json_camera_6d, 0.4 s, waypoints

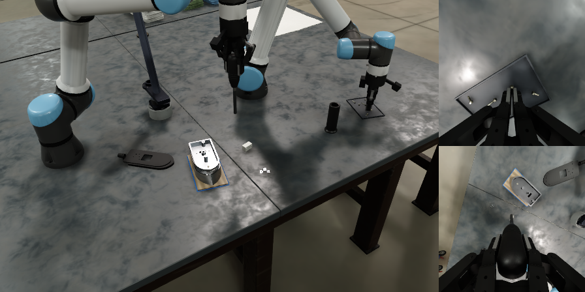R 44 -238 1101, 4 78 62, -82 -33 47, 35. L 609 -166 1511, 5 78 62, -38 59 -71, 2. Camera 865, -5 -78 -62
{"right": {"position": [0.044, -0.238, 1.101], "rotation": [-0.577, 0.530, -0.622, -0.816, -0.334, 0.473], "gripper": 0.035}, "left": {"position": [0.609, -0.166, 1.511], "rotation": [0.923, 0.197, -0.330, -0.381, 0.589, -0.712], "gripper": 0.002}}

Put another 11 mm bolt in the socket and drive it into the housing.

{"right": {"position": [0.044, -0.239, 1.101], "rotation": [-0.577, 0.530, -0.622, -0.816, -0.334, 0.472], "gripper": 0.000}, "left": {"position": [0.595, -0.211, 1.469], "rotation": [0.896, 0.260, -0.359, -0.443, 0.560, -0.700], "gripper": 0.000}}
